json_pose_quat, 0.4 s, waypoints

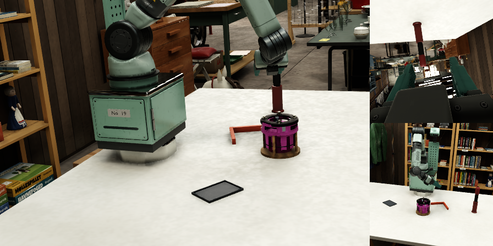R 361 196 236, -33 79 -51, -92 -40 -2, 62. Camera 847 -1475 603, -41 86 -29, 91 40 -8
{"arm": {"position": [0.361, 0.196, 0.236], "rotation": [0.278, -0.728, 0.474, 0.410], "gripper": 0.062}}

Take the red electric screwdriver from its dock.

{"arm": {"position": [0.348, 0.277, 0.275], "rotation": [0.144, -0.861, 0.335, 0.353]}}
